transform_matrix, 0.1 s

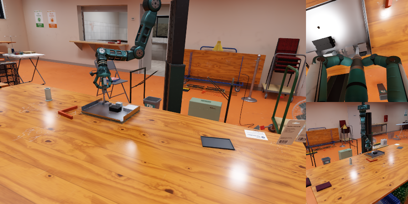R 403 199 124, -1 0 -100, 28 -96 -1, 24, tips 0 -21 135, 18 10 134, -17 10 133. Base. Camera 231 1474 494, -12 -93 -34, -99 11 5
matrix: 0.961 0.277 -0.008 0.403 0.277 -0.961 0.003 0.199 -0.007 -0.005 -1.000 0.124; gripper: 0.024; thumb: 0.000 -0.021 0.135; index: 0.018 0.010 0.134; middle: -0.017 0.010 0.133
base: 0.000 0.000 0.000

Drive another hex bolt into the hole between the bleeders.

matrix: 0.961 0.277 -0.007 0.402 0.277 -0.961 0.004 0.199 -0.006 -0.006 -1.000 0.123; gripper: 0.009; thumb: 0.001 -0.009 0.126; index: 0.003 -0.006 0.120; middle: -0.006 0.009 0.127
